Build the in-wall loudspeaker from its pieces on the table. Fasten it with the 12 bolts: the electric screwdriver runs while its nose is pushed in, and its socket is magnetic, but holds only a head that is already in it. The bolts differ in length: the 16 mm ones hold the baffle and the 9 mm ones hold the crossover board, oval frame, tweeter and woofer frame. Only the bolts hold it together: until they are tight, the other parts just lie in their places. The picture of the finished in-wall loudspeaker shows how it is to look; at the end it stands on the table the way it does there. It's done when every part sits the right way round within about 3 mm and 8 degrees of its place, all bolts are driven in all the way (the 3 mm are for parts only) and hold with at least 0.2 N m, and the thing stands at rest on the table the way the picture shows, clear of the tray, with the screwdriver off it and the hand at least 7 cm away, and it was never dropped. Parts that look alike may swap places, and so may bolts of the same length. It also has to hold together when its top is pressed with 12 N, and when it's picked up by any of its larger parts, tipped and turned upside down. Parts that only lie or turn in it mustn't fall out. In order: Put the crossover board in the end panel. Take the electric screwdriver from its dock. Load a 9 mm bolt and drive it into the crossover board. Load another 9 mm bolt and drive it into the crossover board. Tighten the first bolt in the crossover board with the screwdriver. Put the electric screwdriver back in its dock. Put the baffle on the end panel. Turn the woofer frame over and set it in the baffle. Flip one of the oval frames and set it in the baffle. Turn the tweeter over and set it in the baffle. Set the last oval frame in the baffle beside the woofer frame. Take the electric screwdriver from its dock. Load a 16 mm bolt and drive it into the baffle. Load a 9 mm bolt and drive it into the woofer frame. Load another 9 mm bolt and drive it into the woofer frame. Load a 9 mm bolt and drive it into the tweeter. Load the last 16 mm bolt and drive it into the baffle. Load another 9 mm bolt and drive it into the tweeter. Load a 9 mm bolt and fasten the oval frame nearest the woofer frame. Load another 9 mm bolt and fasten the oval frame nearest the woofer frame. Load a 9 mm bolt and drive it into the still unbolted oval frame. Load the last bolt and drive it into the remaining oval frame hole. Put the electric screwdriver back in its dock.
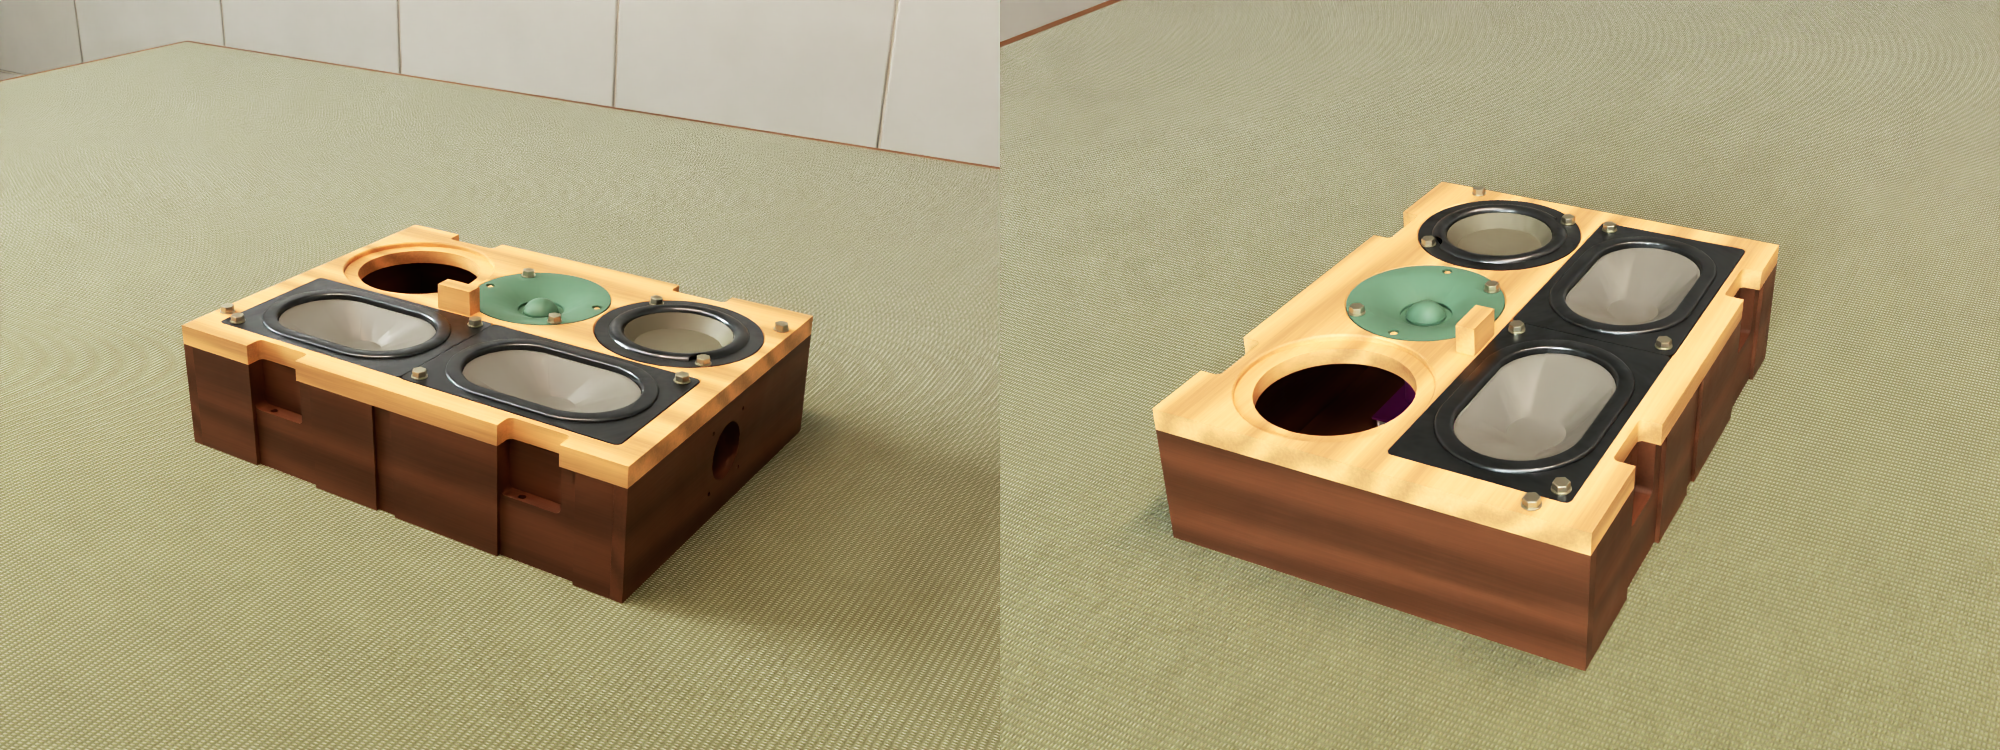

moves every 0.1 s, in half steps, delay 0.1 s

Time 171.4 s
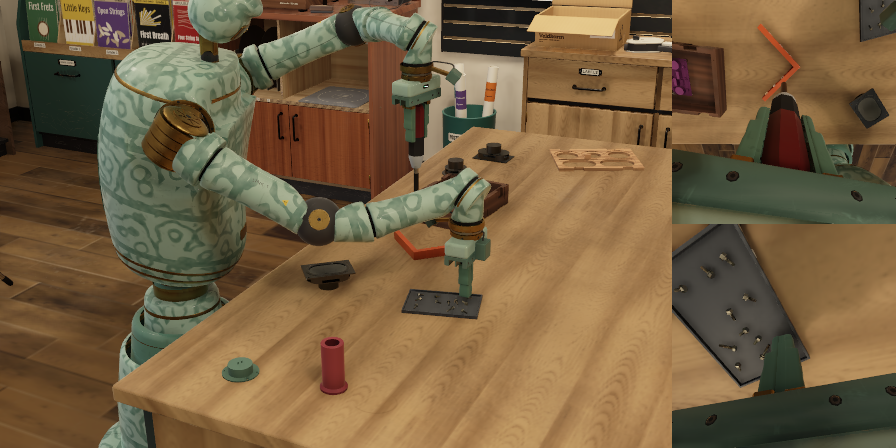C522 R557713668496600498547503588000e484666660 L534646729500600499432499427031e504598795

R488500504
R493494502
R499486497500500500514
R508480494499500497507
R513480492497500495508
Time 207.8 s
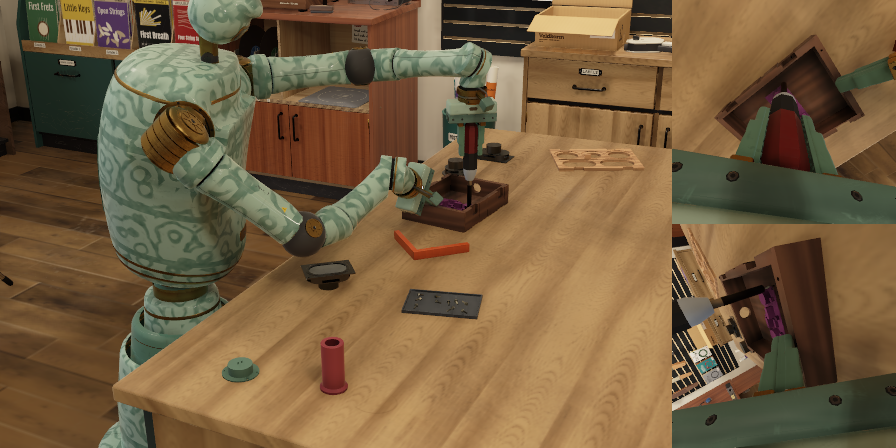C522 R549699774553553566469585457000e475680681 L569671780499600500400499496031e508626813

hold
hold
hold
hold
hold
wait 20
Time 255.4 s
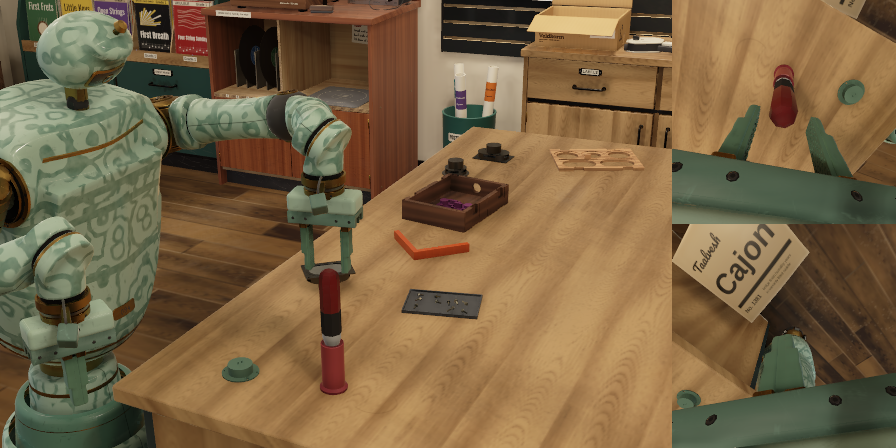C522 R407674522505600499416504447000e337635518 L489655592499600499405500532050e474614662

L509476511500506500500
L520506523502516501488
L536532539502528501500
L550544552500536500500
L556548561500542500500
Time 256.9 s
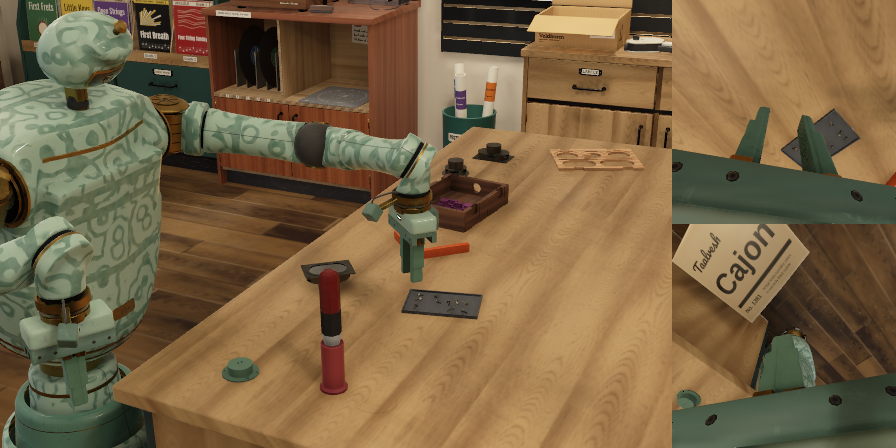C522 R407674522505600499416504447000e336635518 L530682635498600502478498598032e484638689

L546560553501542498500e499524515
L536550544501536498500
L527536532500528500500
L516520516498516499500
L508510507
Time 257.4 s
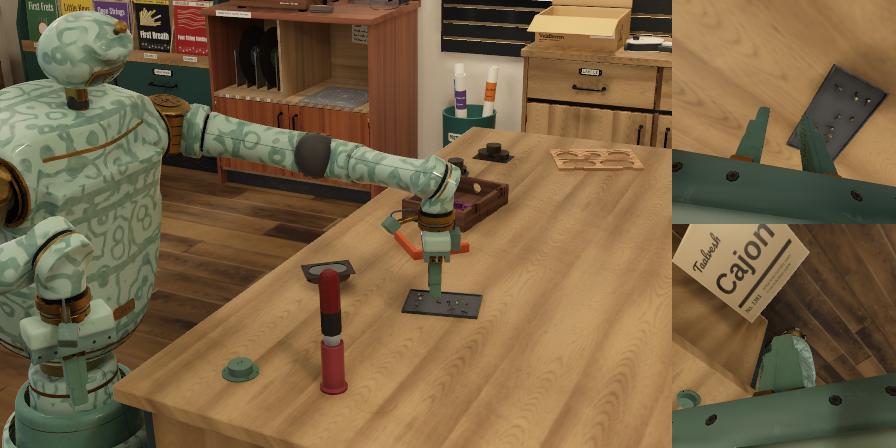C522 R407674522505600499416504447000e337635518 L539694645498600502507498600032e484643690

hold
hold
hold
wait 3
B500502500
B500506500
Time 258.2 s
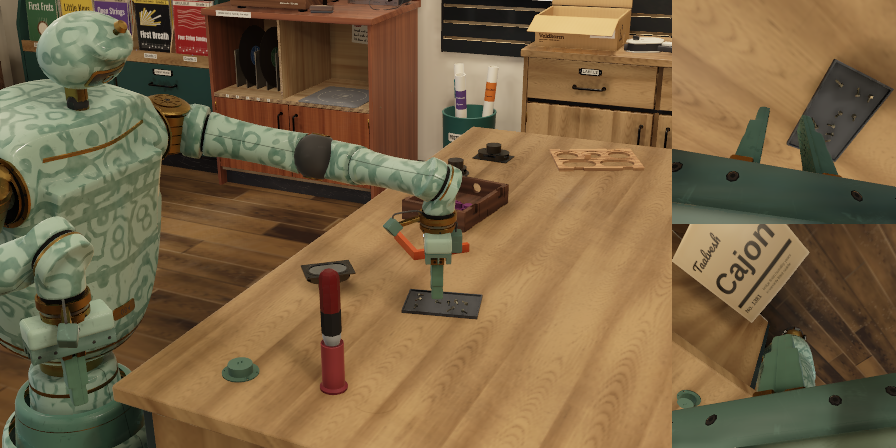C522 R407674522505600499416504447000e337635518 L540695646499600502507498600032e484643691

B500510500
B500514500
B500519500
B500523500
B500527500
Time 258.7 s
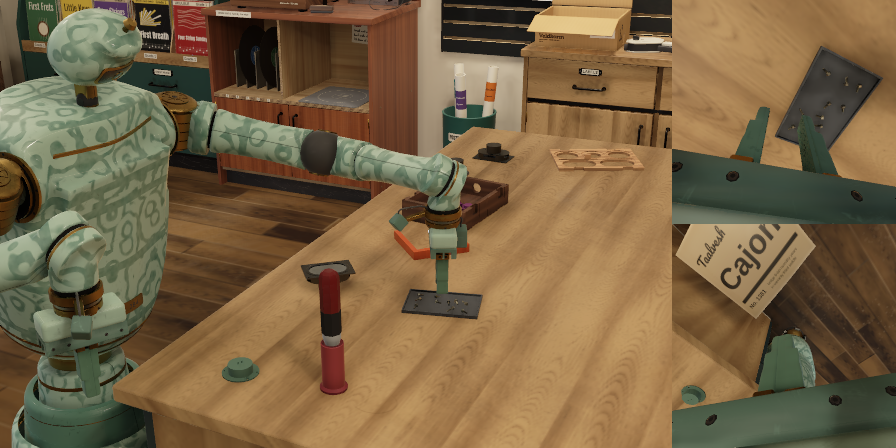C522 R411674530505600499416504447000e341635525 L544695653499600502507498600032e488643698

B500531500
B500535500
B500539500
B501543500
B501547500
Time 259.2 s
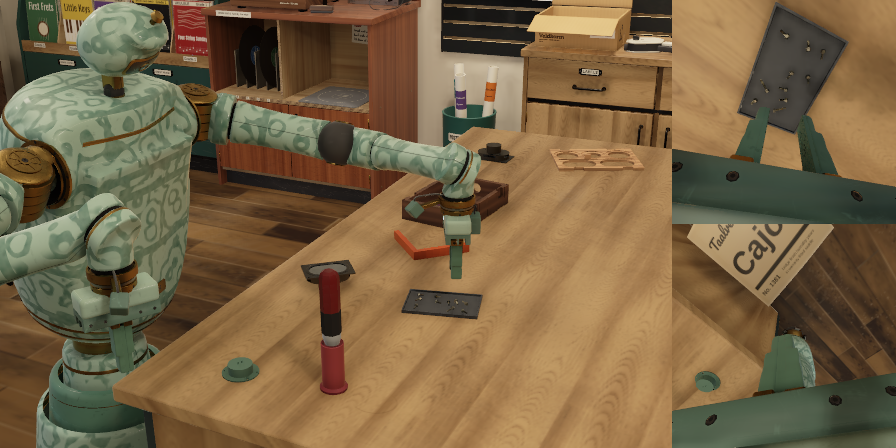C522 R419674545505600499416504447000e348635538 L552695668499600502507498600032e495643712

B500551500
L499500502 B500553500
B500557500
B500559500
B500562500
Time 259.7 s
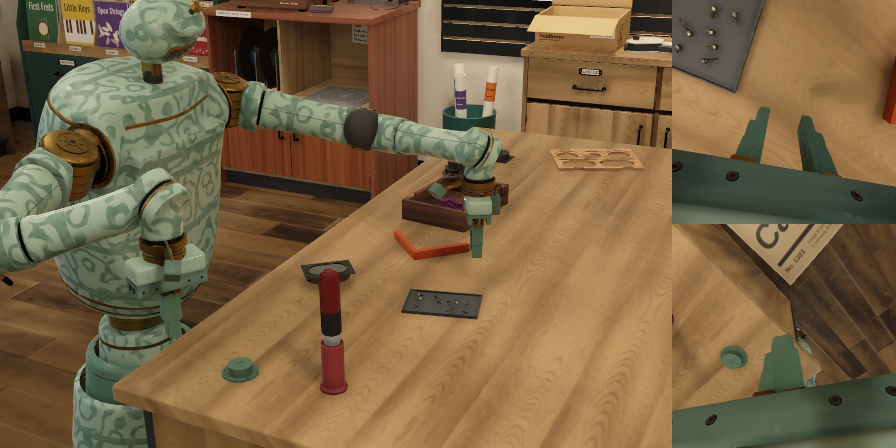C522 R434674573505600499416504447000e364635569 L567695697499600502507498600032e511643742

B501564500
B501567500
B500569500
B500570500
B500572500
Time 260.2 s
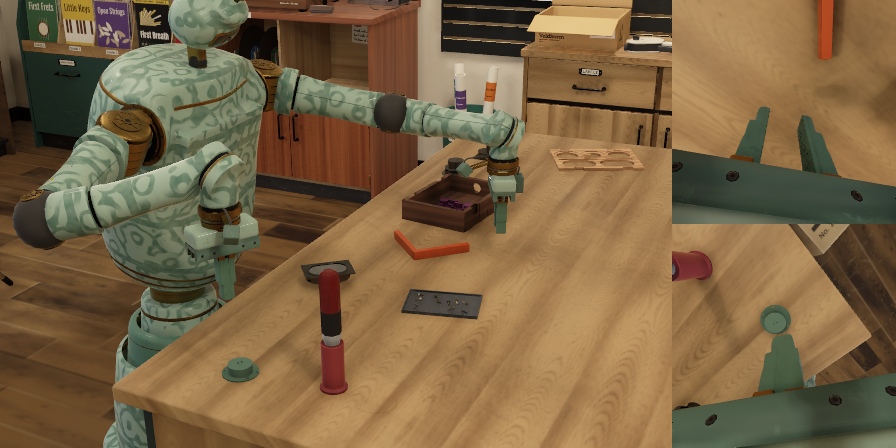C522 R450674602505600499416503447000e377635594 L582695725499600502507498600032e525643767

B500573500
B501573500
B501574500
B500575500
B500575500
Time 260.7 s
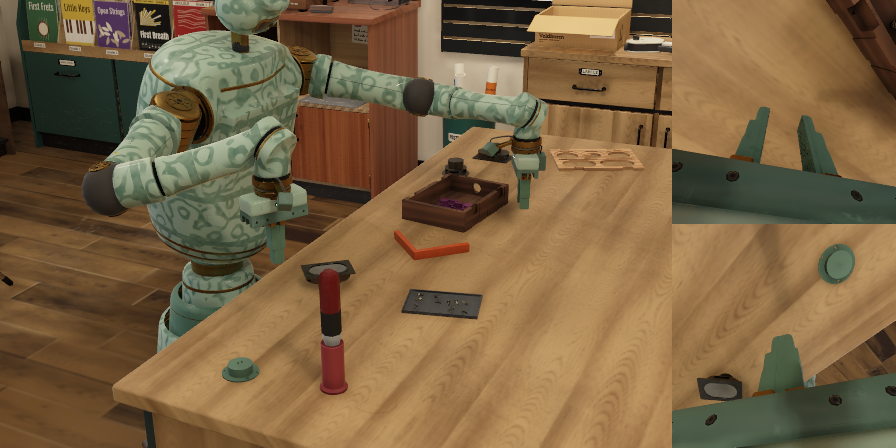C522 R470674640505600499416504447000e400635635 L603695763499600502507498600032e547643809

B500575500
B500575500
B501574500
B501572500
B500572499
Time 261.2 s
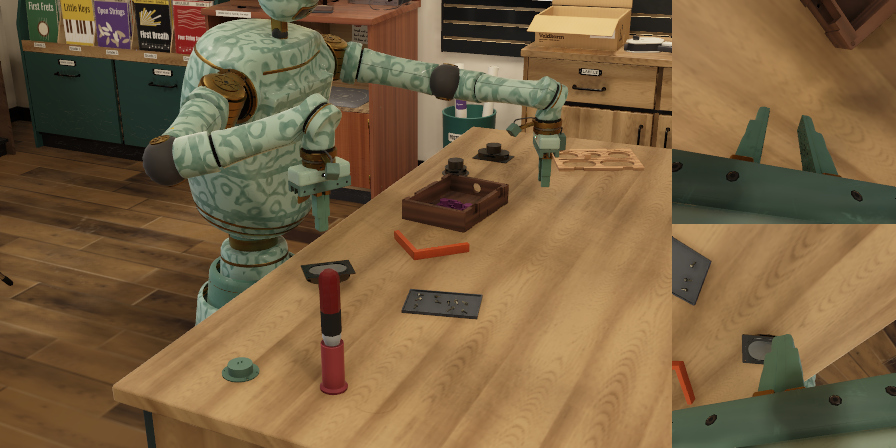C522 R487674672505600499416504447000e415635664 L620695795499600502507498600032e562643837

B500569500
B500569500
B500566500
B501564500
B501561500
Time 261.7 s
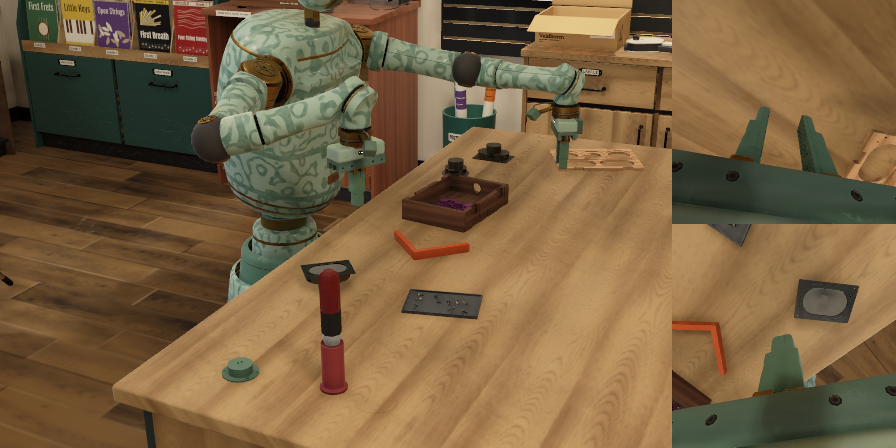C522 R506674708505600499415504447000e436635703 L639695831499600502507498600032e583643876

B500559500
B500557500
B500553500
B500549500
B500546500
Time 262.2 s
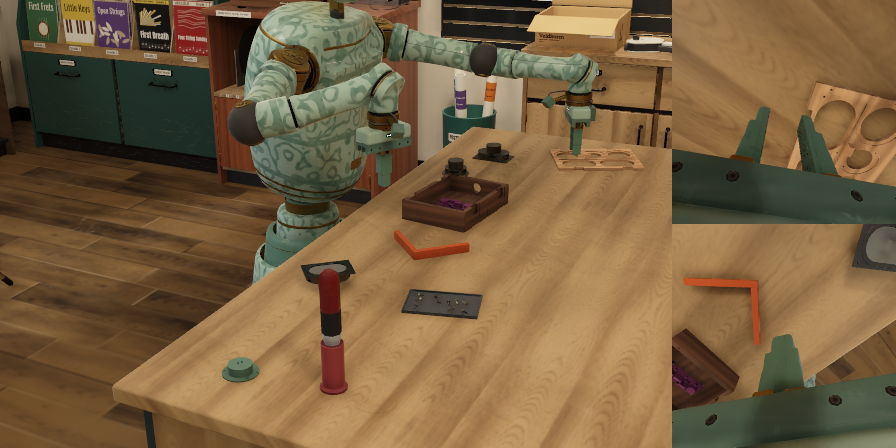C522 R519674731505600499415503447000e447635724 L652695855499600502507498600032e595643897

B500543500
B501538500
B501535500
B500531500
B500527500
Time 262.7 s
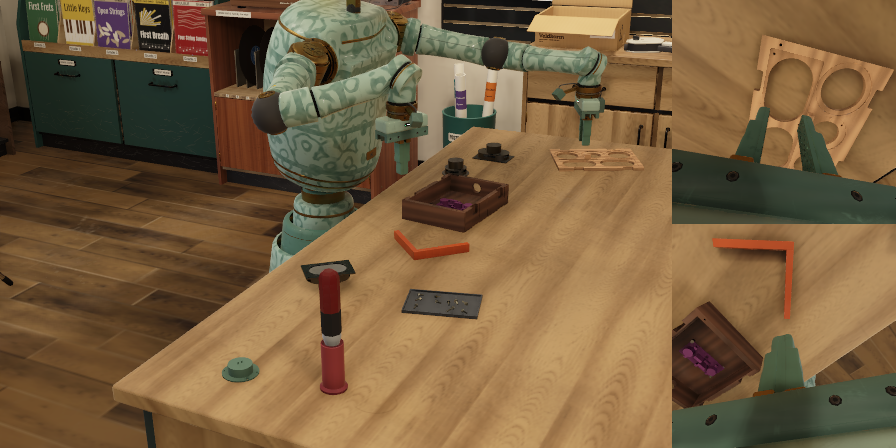C522 R530674751505600499415503447000e460635747 L663695875499600502507498600032e607643920

B500523500
B500518500
B500514500
B500509500
B500505500
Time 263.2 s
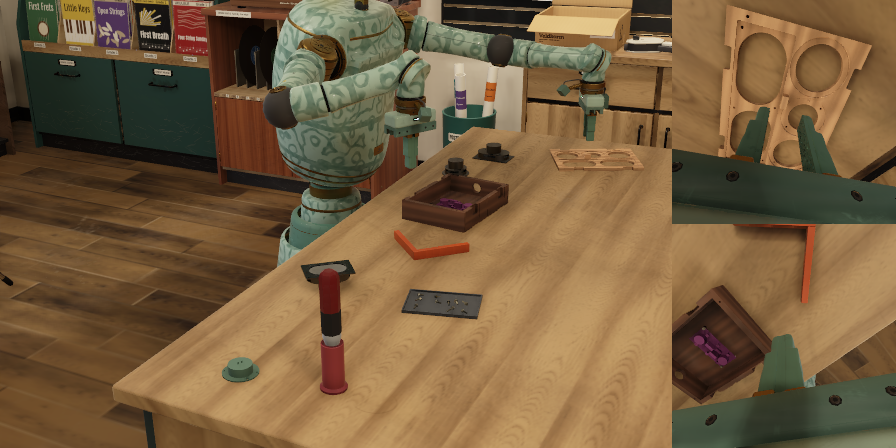C522 R534674759505600499415503447000e464635754 L667695882499600502507498600032e611643927

hold
hold
hold
hold
hold
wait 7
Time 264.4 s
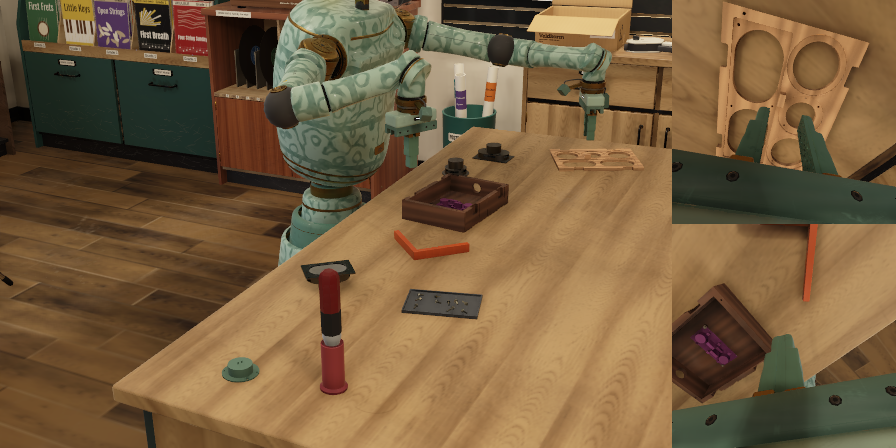C522 R534674760505600499415504447000e464635755 L667695883499600502507498600032e611643928

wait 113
L500502500500500500495
L498520499
L497538497500500500494
L497542497498500499500
L497538497
L499524497
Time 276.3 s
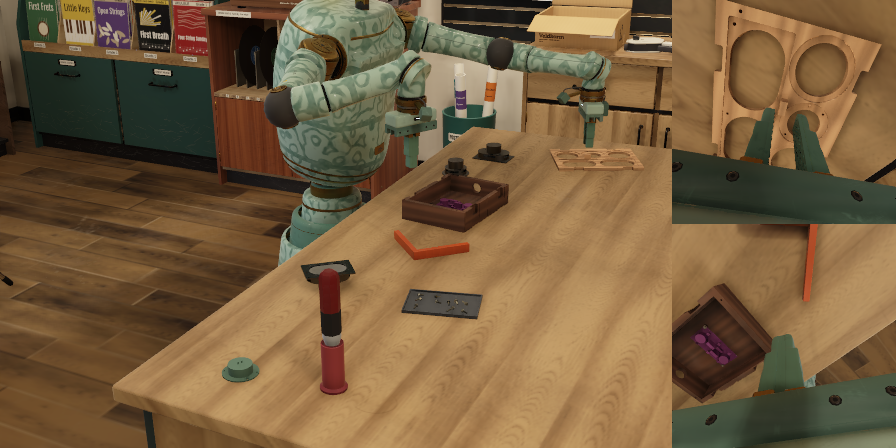C522 R534674760505600499415504447000e464635755 L667703882499600501507499600021e610647927

L498512499
hold
hold
L500498500
hold
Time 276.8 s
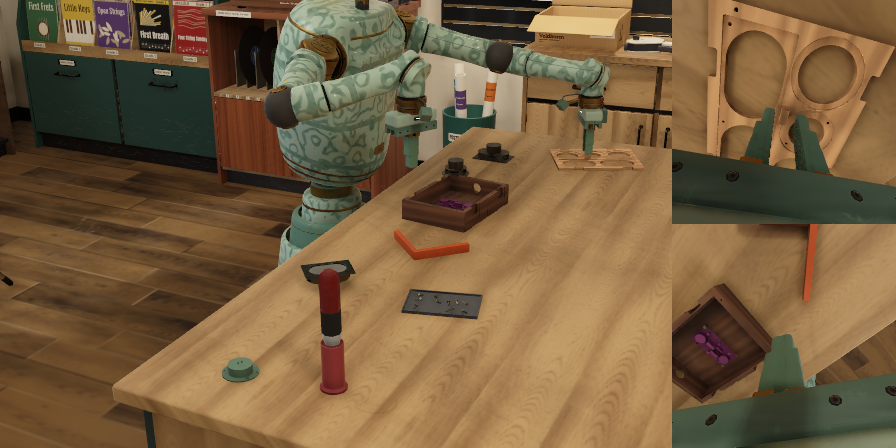C522 R534674760505600499415504447000e464635755 L667705882499600501507499600021e610648926

hold
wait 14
L500504500500502500500
L499512502
L499514502
L499514502
